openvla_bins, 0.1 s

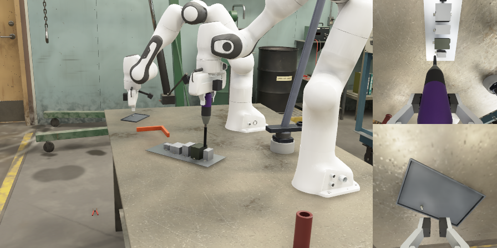R -284 -86 2222, 1 96 29, 4 29 -96, 12. L 77 -88 1533, -2 96 28, 58 -21 79, 37. Camera 1346, 1 -96 -27

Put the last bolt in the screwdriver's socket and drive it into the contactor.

126 129 134 128 124 129 38 128 128 128 128 128 128 0
